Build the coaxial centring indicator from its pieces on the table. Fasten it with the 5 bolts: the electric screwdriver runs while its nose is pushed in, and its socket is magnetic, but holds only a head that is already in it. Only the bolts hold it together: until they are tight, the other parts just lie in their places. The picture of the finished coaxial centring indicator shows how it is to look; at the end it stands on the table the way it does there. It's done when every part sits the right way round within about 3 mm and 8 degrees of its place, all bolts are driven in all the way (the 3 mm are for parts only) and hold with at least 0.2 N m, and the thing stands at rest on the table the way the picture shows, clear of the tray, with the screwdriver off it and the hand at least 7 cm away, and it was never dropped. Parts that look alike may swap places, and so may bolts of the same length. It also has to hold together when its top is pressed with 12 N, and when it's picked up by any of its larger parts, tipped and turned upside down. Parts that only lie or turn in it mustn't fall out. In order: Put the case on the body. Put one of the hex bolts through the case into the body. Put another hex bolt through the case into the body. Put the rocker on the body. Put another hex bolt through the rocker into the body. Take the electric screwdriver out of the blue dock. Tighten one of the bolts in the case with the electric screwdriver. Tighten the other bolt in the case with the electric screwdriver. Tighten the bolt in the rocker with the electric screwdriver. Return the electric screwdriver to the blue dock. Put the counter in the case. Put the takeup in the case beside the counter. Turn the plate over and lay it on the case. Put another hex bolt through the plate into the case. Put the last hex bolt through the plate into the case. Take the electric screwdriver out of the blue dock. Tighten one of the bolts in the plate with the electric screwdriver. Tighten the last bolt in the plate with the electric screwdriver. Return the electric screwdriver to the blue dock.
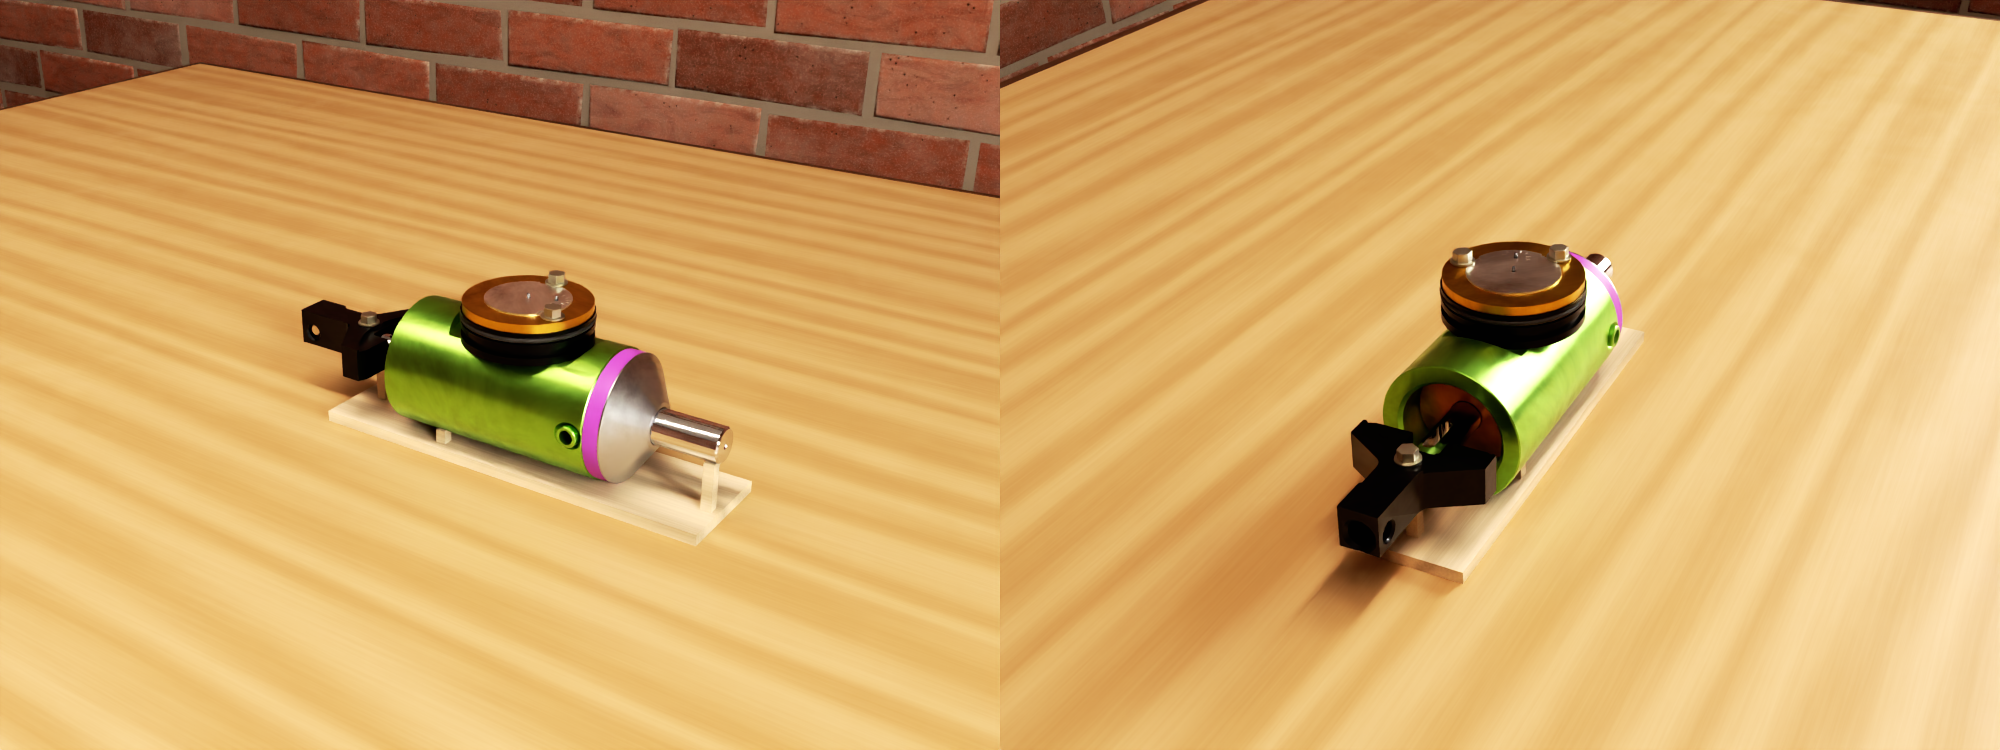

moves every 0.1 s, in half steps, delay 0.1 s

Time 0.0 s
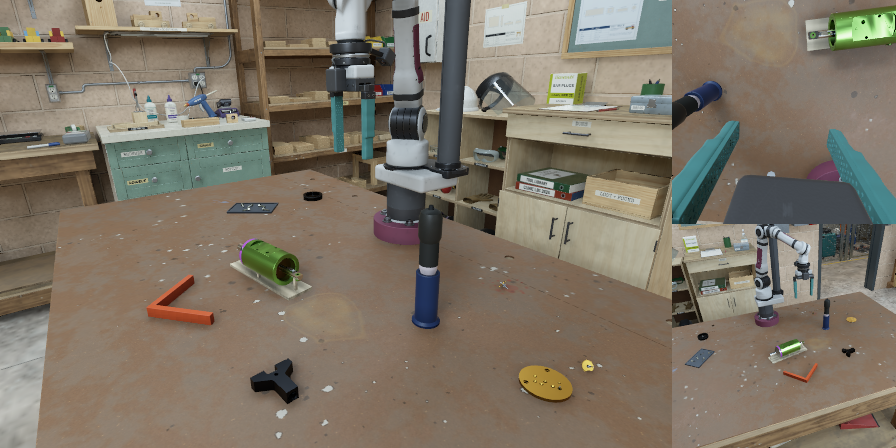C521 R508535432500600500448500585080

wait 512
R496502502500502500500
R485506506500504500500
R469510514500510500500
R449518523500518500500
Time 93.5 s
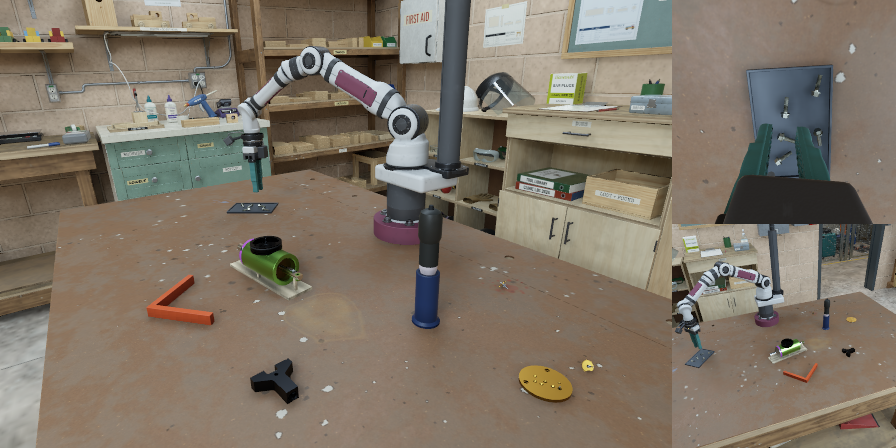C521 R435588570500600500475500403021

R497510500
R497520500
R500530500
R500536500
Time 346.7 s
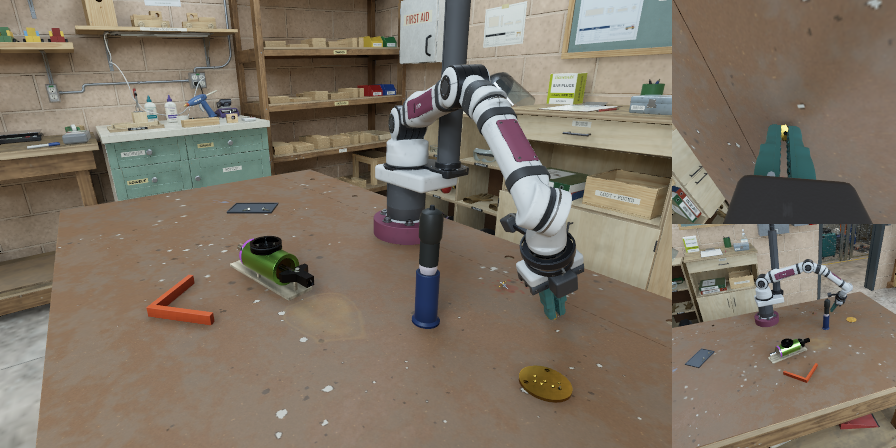C521 R590598396539585536411544493005

R502510501
R503506500
R504504501
R502504501
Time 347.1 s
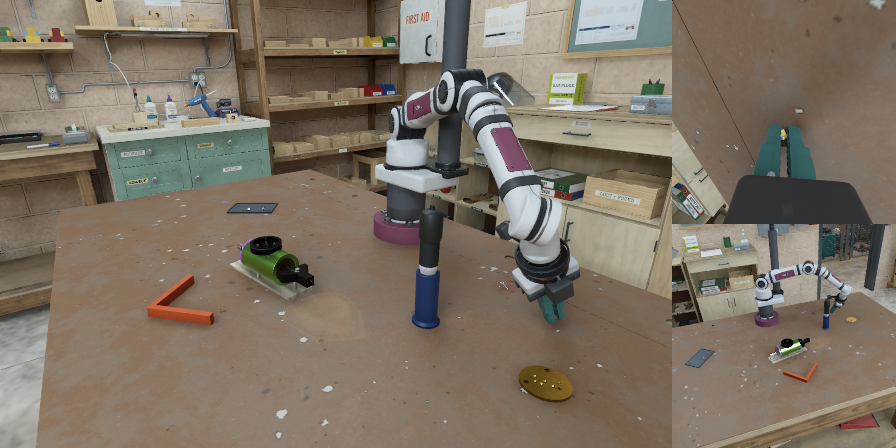C521 R590600397541583536412547493005

hold
R500502500
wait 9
R502502501498500499500
hold
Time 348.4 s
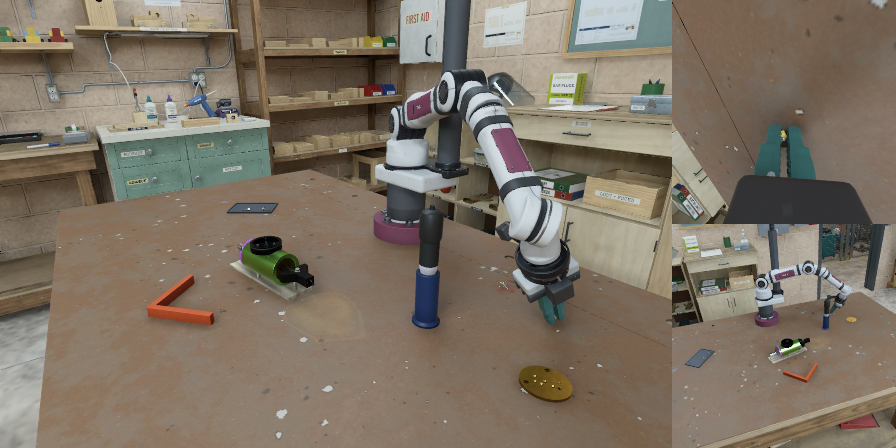C521 R591600397542584536412547493005

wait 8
R502504501500500500497
hold
hold
R502502501501500498507
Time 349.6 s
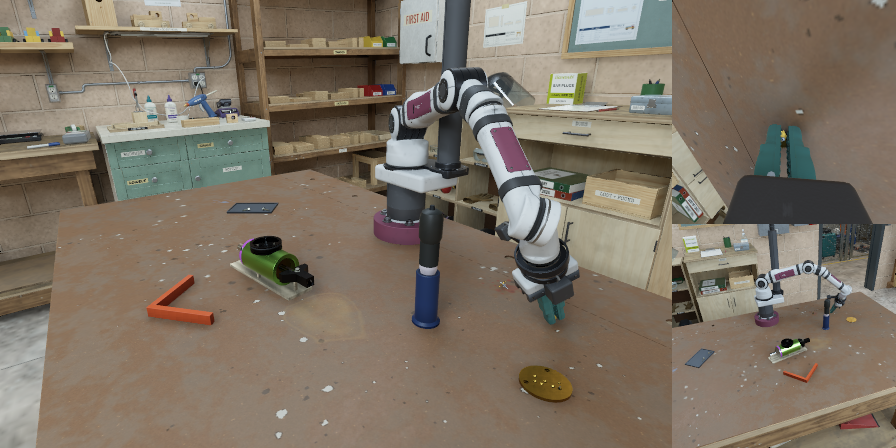C521 R591600397542584535412547493001

hold
hold
R500502500499500502497
hold
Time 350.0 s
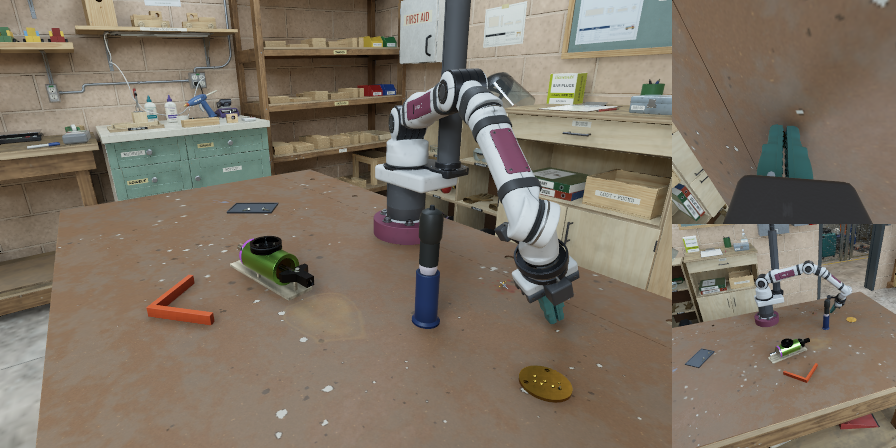C521 R591600397542583536412547493002

R500500500500500500500
hold
hold
hold
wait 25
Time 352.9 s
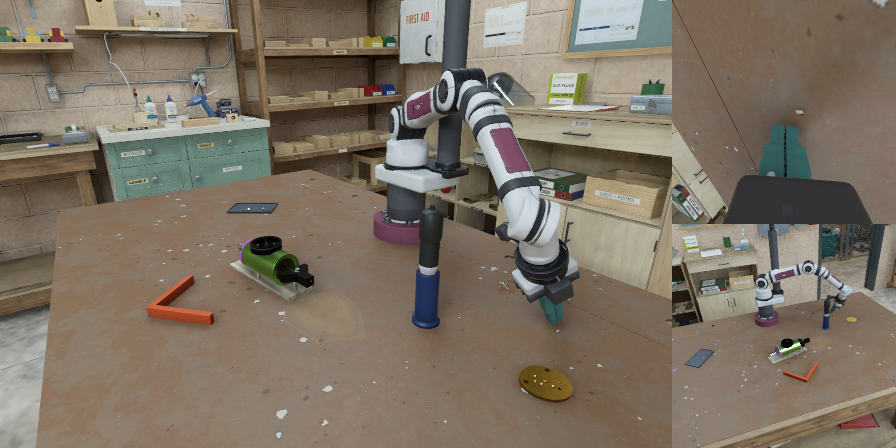C521 R591600397542583536412547493000

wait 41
R500496500
R500492500
R500490500
R500490500
R499492502
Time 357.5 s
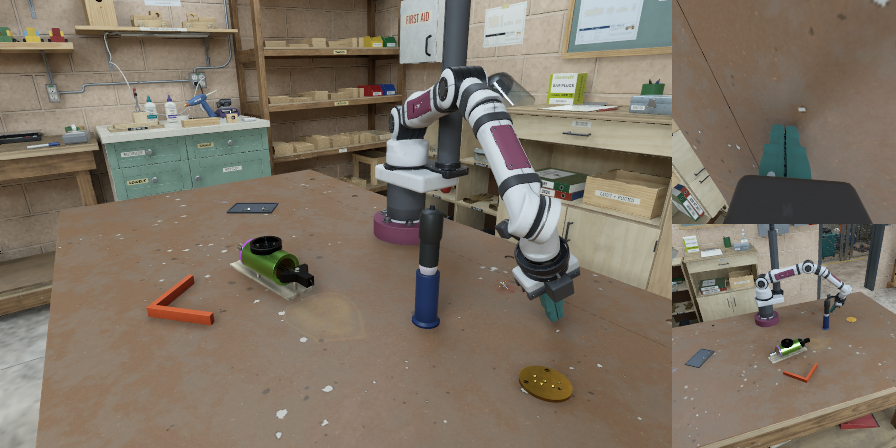C521 R591599397542583536412547493000

hold
hold
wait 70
R501498498
R501490498
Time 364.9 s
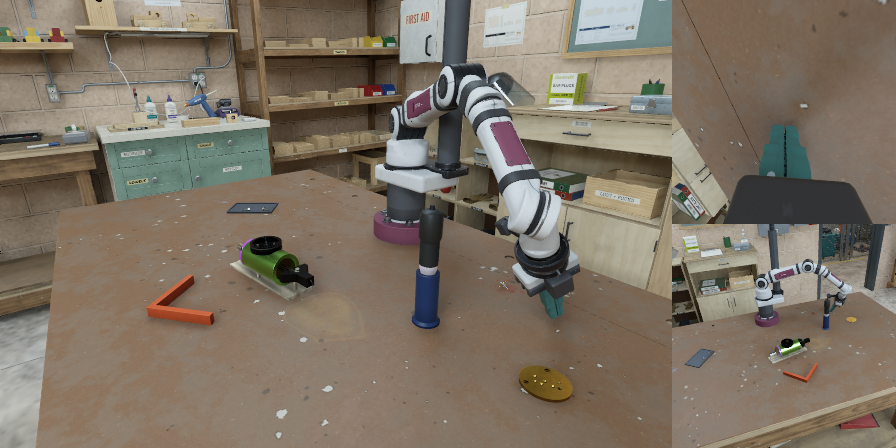C521 R591598397542583536412547493000

R497480495498500499500
R488466486494502498500
R479454471488502499500
R468446457483502499500
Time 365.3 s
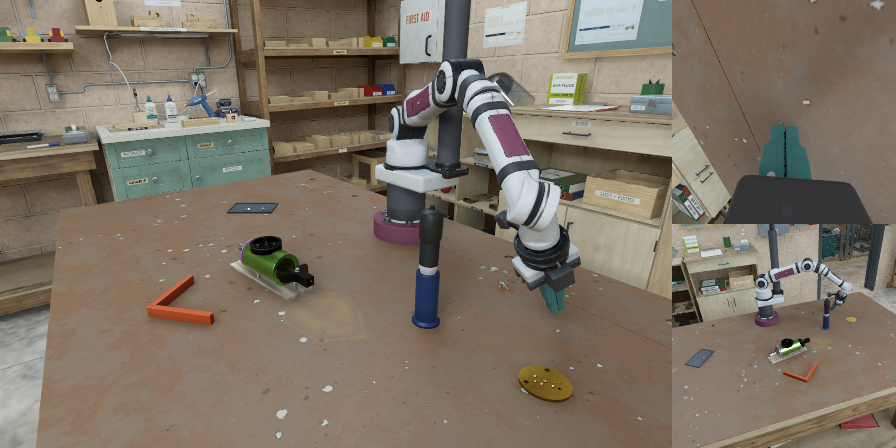C521 R590594396543584534412548493000

R453440446478504498500
R442438444476506499500
R434438448477508500500
R430436456478508498500
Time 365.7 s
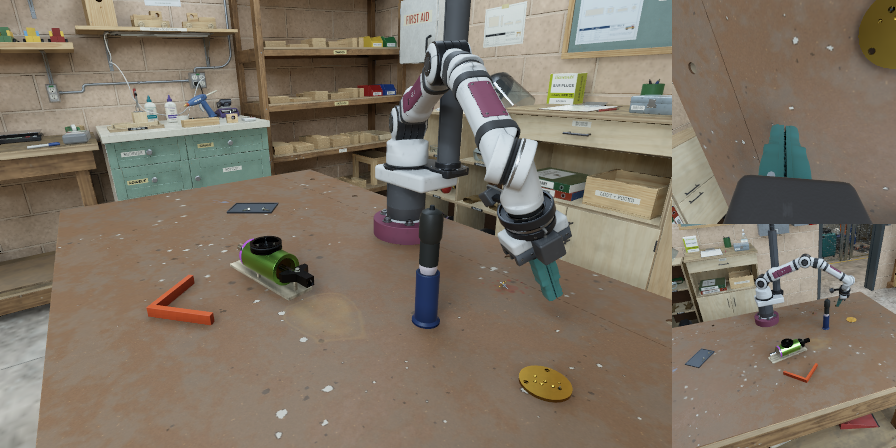C521 R580581385545587519413547488000

R424436464481508498500
R419440474484508498500
R414442483485508496500
R409444493485508496500
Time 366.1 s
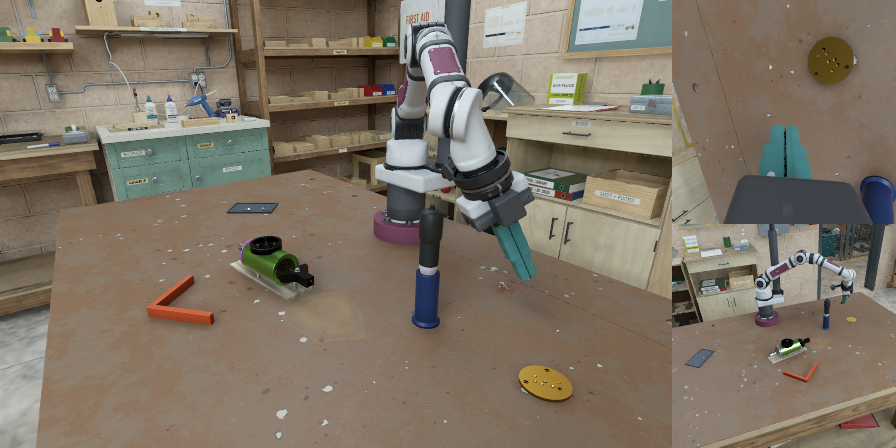C521 R564567377547588504413547486000

R406450503487508497500
R405456512490508497500
R407462519491508495500
R407470524489508494500
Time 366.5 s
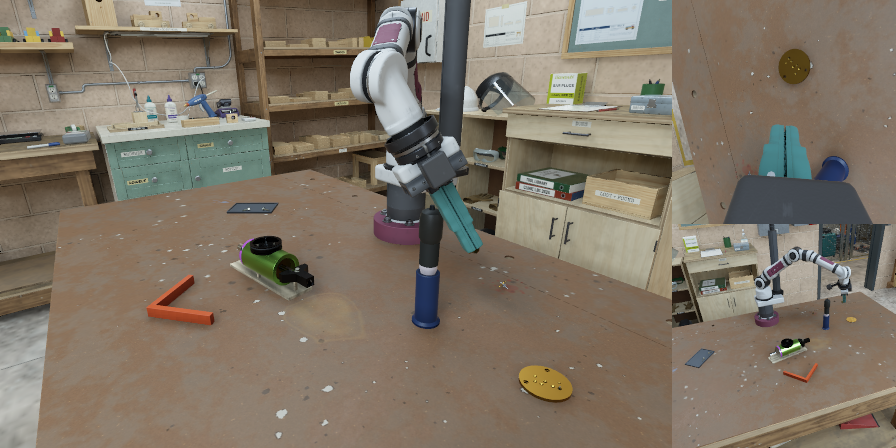C521 R544556376550586491414549487000

R407478531488508496500
R405486540487508497500
R406492546487506497500
R409498548486506499500
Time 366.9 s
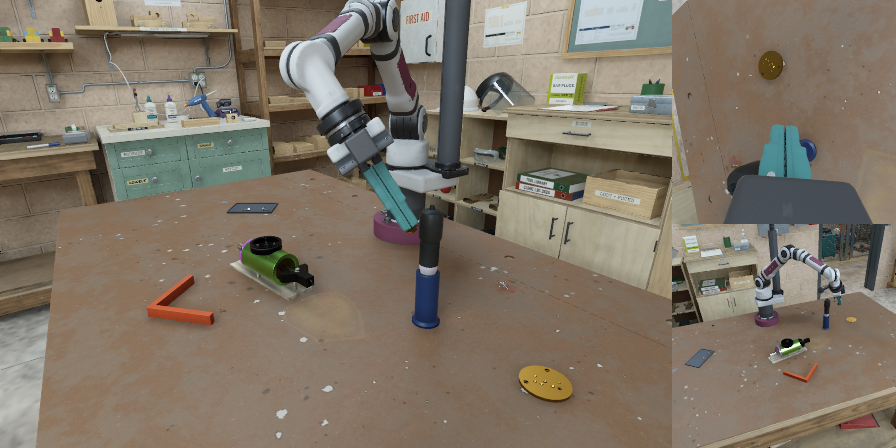C521 R523550383553583480415551488000

R411504552486506502500
R410508557485506503500
R412514561483508505500
R414520565484508510500
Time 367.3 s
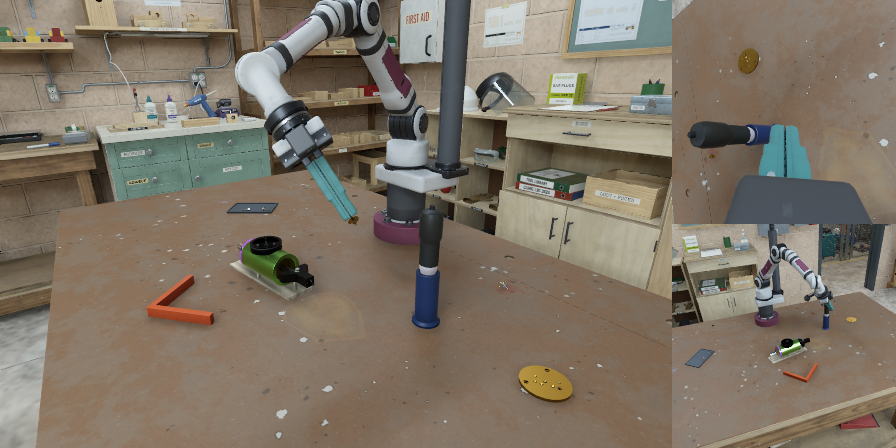C521 R503551394552579467415550485000

R420526567485506513500
R424530565485506516500
R427534567488508519500
R431536573490508523500
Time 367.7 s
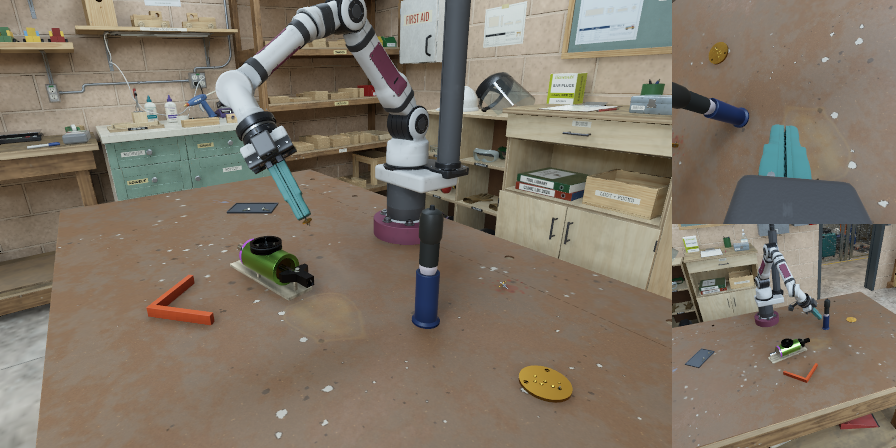C521 R485555407543578454410541484000

R436536579492508524500
R442540581495508526500
R449544582499508527500
R453544585502508527500
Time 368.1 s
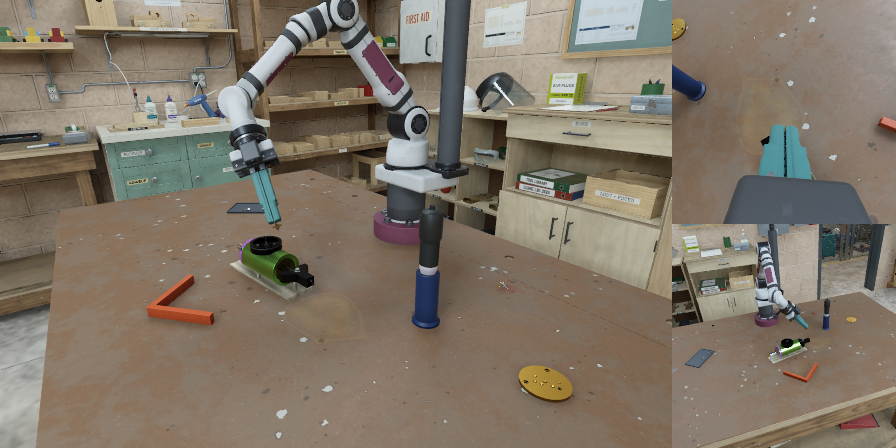C521 R471563423527579445404524487000

R460542583506506525500
R468538577508504522500
R476530563508504519500
R485522545507504513500
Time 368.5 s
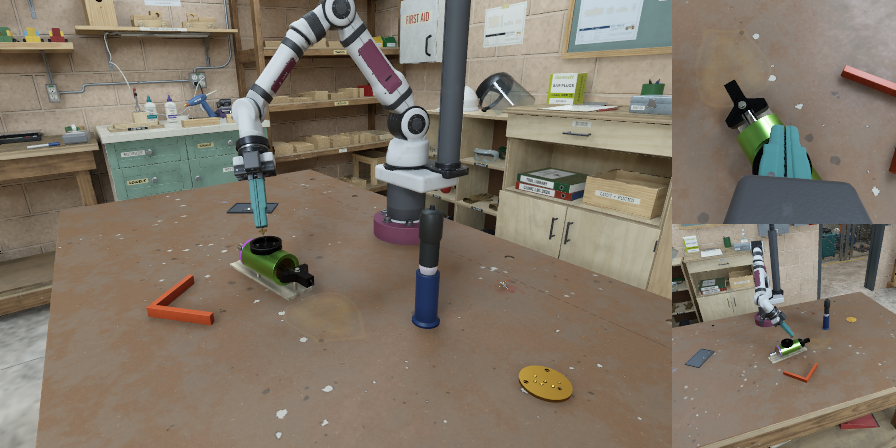C521 R461571441510583445401507492000

R495514526507502508500
hold
hold
hold
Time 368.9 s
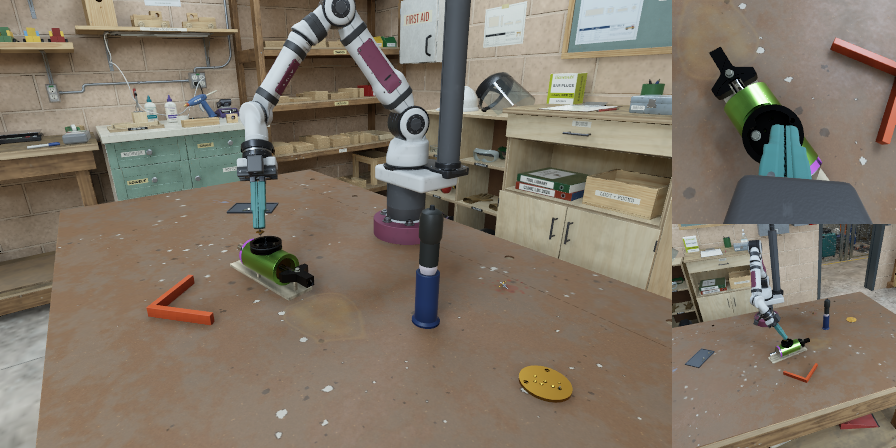C521 R459574447503585448400500494000

R500500500
hold
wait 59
R500502500
R500504500
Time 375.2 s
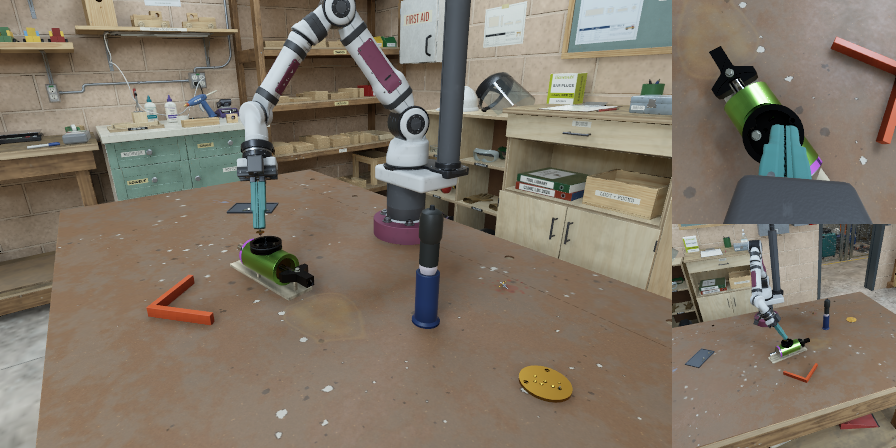C521 R459574447503586448400500494000

R499508502
R497510500
R497510498
R498508499
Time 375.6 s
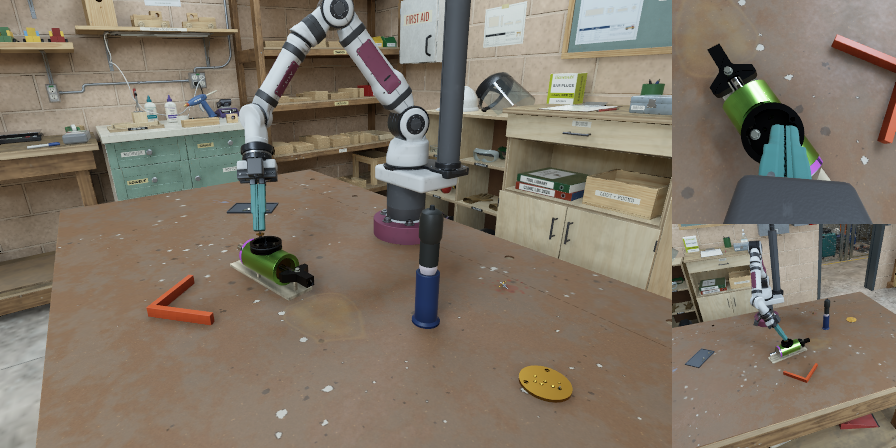C521 R459576447504585448400500494000

R500508500
R500508500
R500508500
R499506502
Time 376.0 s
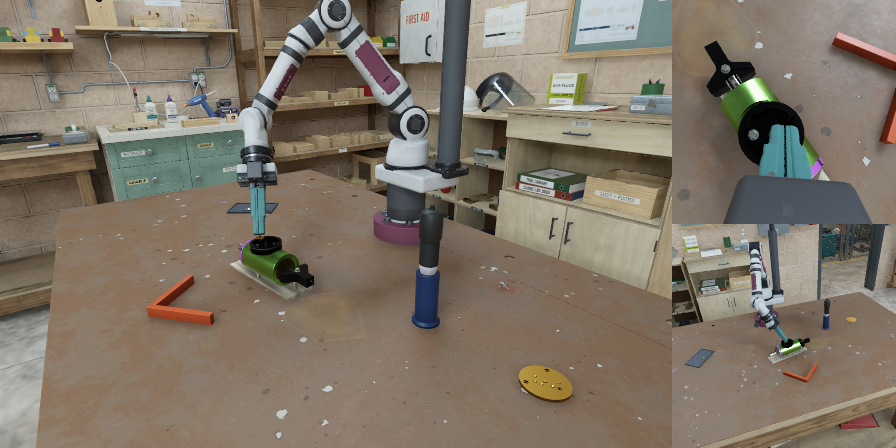C521 R459578447503585448400500494000

R499504502
R500502500
hold
hold
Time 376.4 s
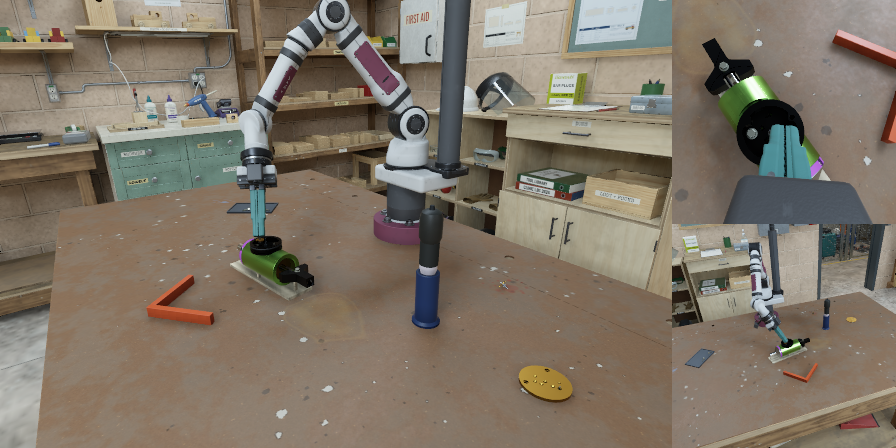C521 R459579447503585448400500494000

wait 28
R500502500
hold
R502502501
R502504501499502502500
R500504500
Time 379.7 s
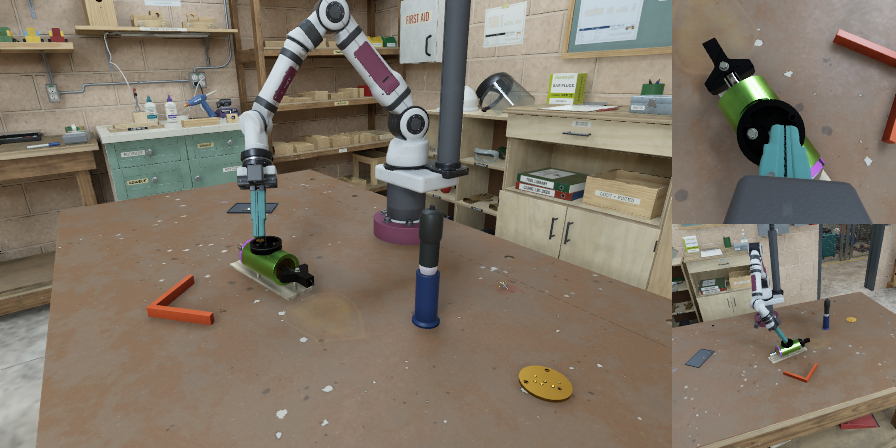C521 R459579447503585448400500494000

hold
R498502499
R498504499
hold
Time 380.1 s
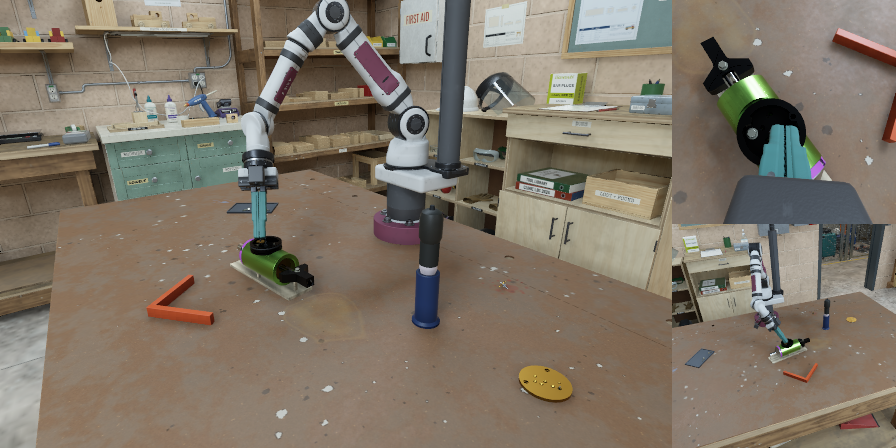C521 R459580447502585448400500495000

R500504500
hold
R502504501
hold
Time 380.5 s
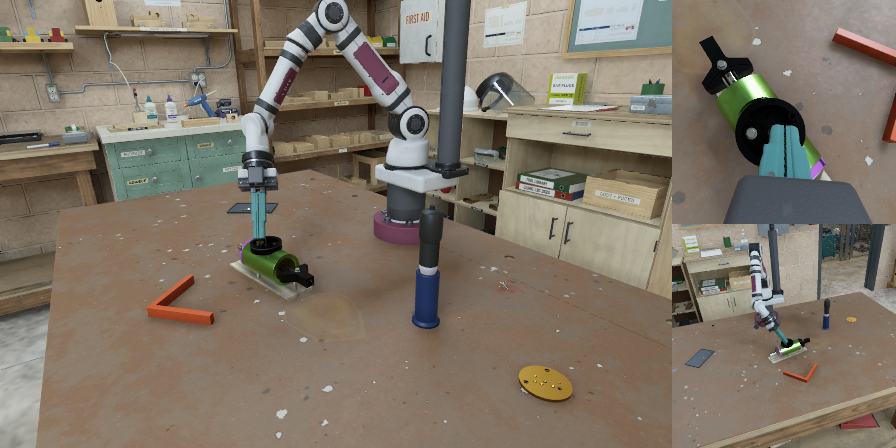C521 R459580447502585448400499495000

hold
hold
hold
hold
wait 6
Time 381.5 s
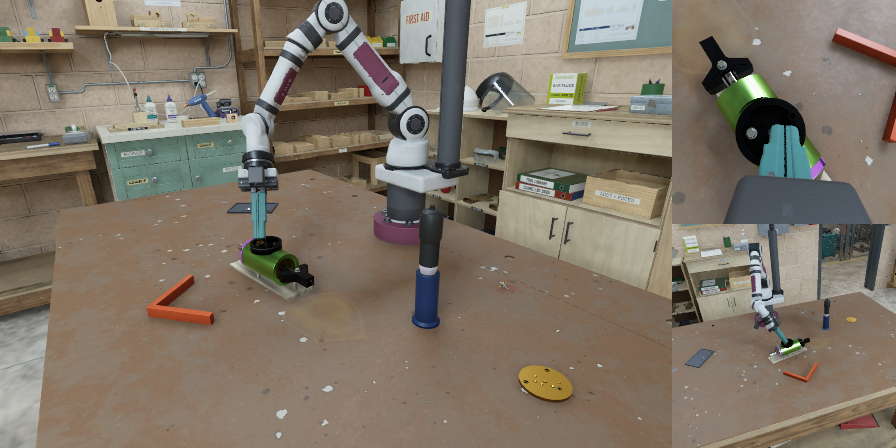C521 R459580447502585447400499495000

hold
hold
hold
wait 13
R500500500500500497514
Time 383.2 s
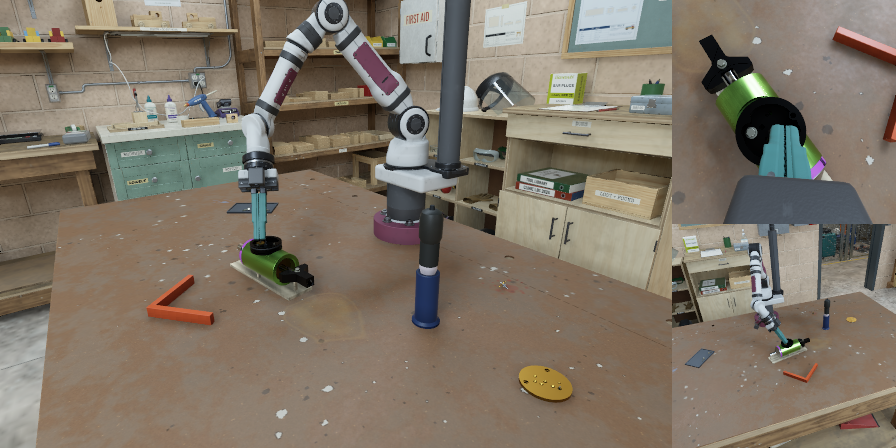C521 R459581447502585448400499495000

R500500500500500497507
R500500500500500500500
hold
R503500500
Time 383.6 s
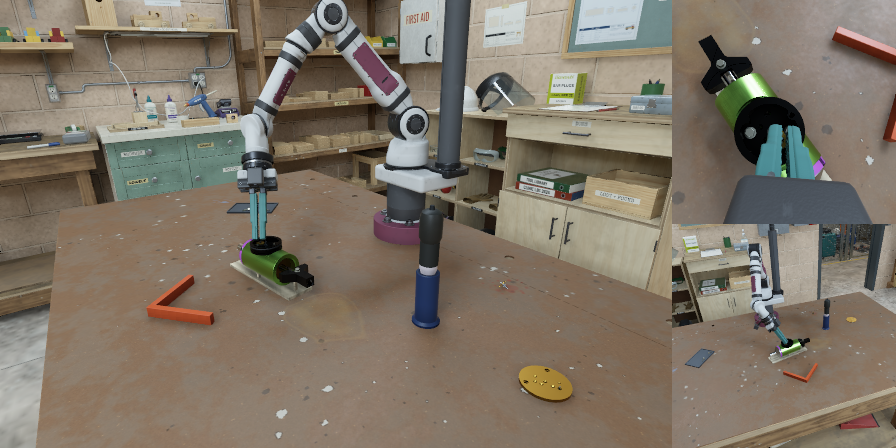C521 R459581447503585448400500495004

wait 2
R503496500
R503490500
R503478500
R504464498498498499520
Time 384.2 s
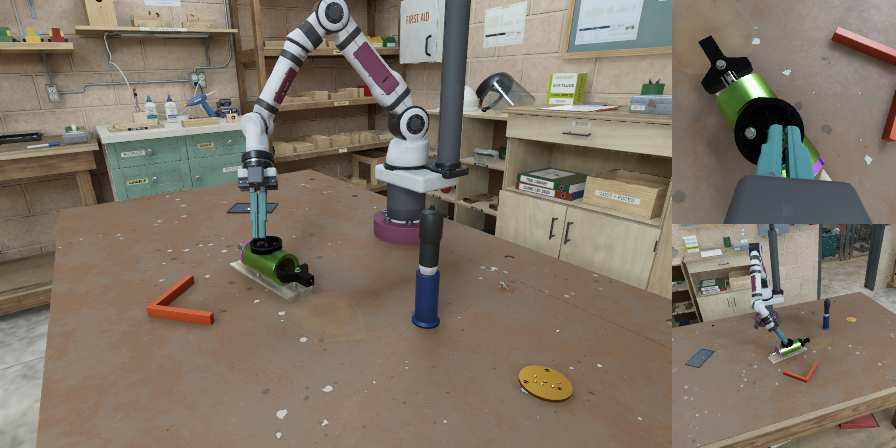C521 R459579447503585448400500495005

R500462500
R499466502500500500500
R499478502
R500490500
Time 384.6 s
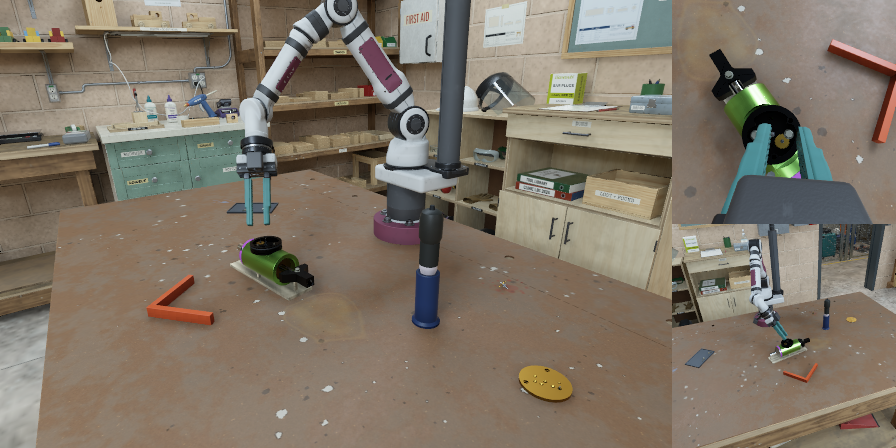C521 R459572448502585448400500495023

hold
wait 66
R501500498
R509496492500498497500
R520490485497496495500
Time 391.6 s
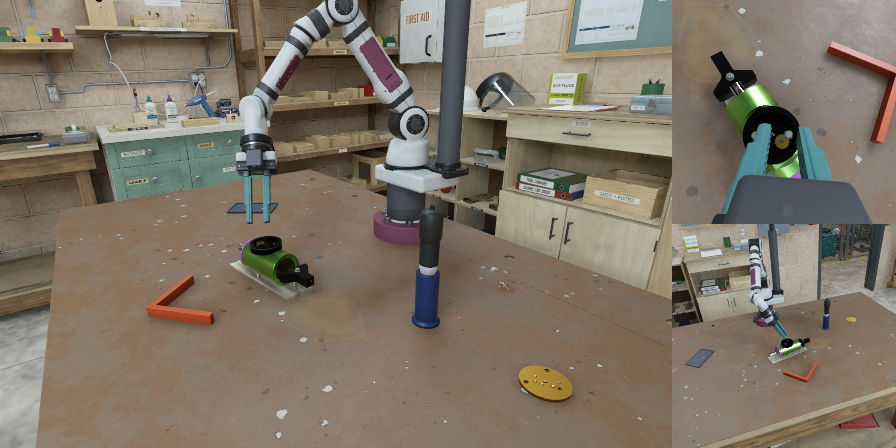C521 R459571447503585448400500495023

R535482472493490492500
R549476460491486488500
R565468449491482483500
R578462446490480480500
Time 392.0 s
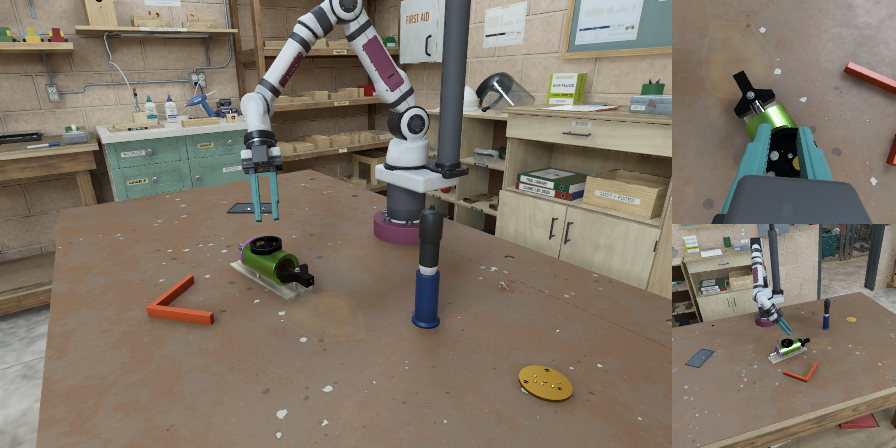C521 R466568442511583445401505488023

R583458448490478480500
R590456453490476480500
R592456457490472480500
R594456461492470478500
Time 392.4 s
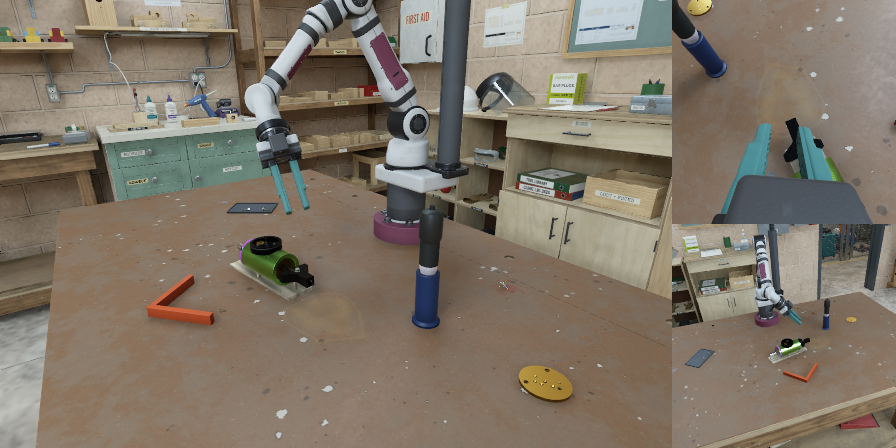C521 R487558430533576444407519470023

R593458469494470478500
R594458474497468478500
R596456481499464479500
R598458488503462480500
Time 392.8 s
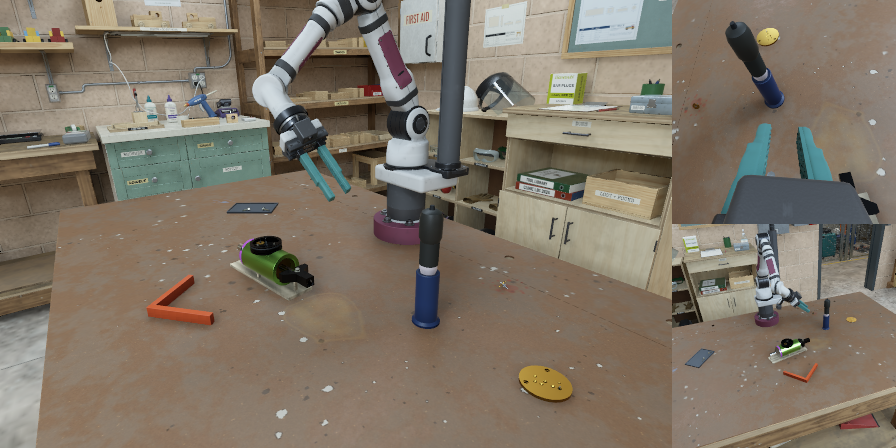C521 R504550424553569451417530452023

R601462495506460479500
R602466499509456482500
R599468506514452485500
R594472513518450486500
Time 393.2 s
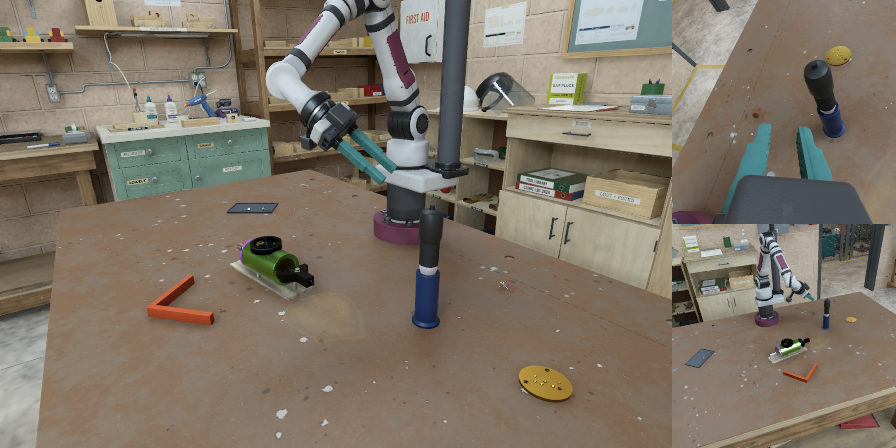C521 R526542423573563473439542433023

R586480517522450492500
R576486516527452498500
R565494515529454505500
R553504513530454511500
